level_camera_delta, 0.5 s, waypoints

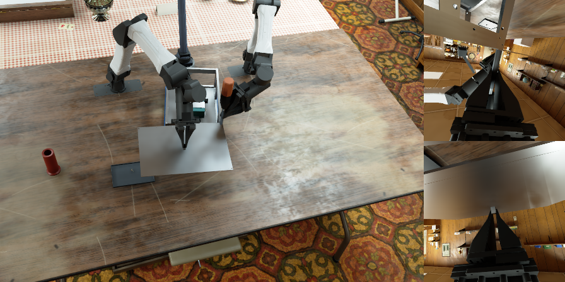R 11 1175 922, 10 68 -73, 99 2 15, 7. L 148 1146 1045, -79 27 -55, 58 1 -82, 11. Camera 2071, 7 78 63, 100 -9 0

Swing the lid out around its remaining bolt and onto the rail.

R512500488500488500493 L500500500500500500499
